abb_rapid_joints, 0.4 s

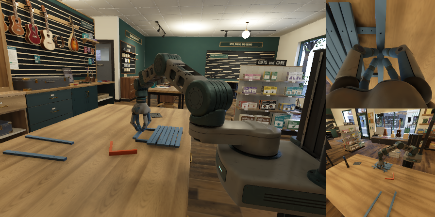R joints -8 56 60 58 1 62 -4, 562 -367 60, 0 -1 -100, 70 -71 1, 22, tips 0 -20 156, 20 0 157, 0 20 156, -20 0 156. Torso joints 571. Base. Camera 277 583 398, 16 -96 -21, -99 -17 4
MoveAbsJ [-7.7,56.3,59.6,58.3,0.7,61.8,-4.3], vmax, fine, tool0;
g_MoveTo 21.6;
Set_thumb [0.0,-20.3,156.3];
Set_index [20.1,0.0,156.8];
Set_middle [0.0,20.3,156.0];
Set_ring [-20.4,0.0,156.2];
Set_torso [570.8];
Set_base [0.0,0.0,0.0];

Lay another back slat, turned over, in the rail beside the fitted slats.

MoveAbsJ [-9.3,57.7,59.5,60.0,0.7,60.2,-4.1], vmax, fine, tool0;
g_MoveTo 7.1;
Set_thumb [0.0,-8.4,150.4];
Set_index [0.2,0.0,145.8];
Set_middle [0.0,3.3,147.0];
Set_ring [-3.4,0.0,147.2];
